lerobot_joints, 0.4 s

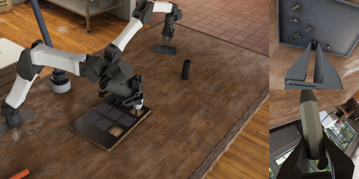R joints 23 32 60 38 57 9, 518 3 210, 37 76 -54, -61 64 47, 34. L joints -84 54 51 76 90 39, 139 743 15, 1 -1 -100, -84 -54 0, 13. Camera 1034 -653 883, -51 62 -60, 75 66 4
{"right_j1.pos": 23.0, "right_j2.pos": 31.7, "right_j3.pos": 60.4, "right_j4.pos": 38.0, "right_j5.pos": 56.7, "right_j6.pos": 9.0, "right_grip.pos": 45, "left_j1.pos": -83.5, "left_j2.pos": 53.5, "left_j3.pos": 50.9, "left_j4.pos": 76.0, "left_j5.pos": 89.6, "left_j6.pos": 39.0, "left_grip.pos": 17}

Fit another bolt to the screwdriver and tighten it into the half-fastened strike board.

{"right_j1.pos": 23.0, "right_j2.pos": 31.7, "right_j3.pos": 60.4, "right_j4.pos": 38.0, "right_j5.pos": 56.7, "right_j6.pos": 9.0, "right_grip.pos": 32, "left_j1.pos": -83.5, "left_j2.pos": 53.6, "left_j3.pos": 50.8, "left_j4.pos": 76.1, "left_j5.pos": 89.7, "left_j6.pos": 38.9, "left_grip.pos": 13}
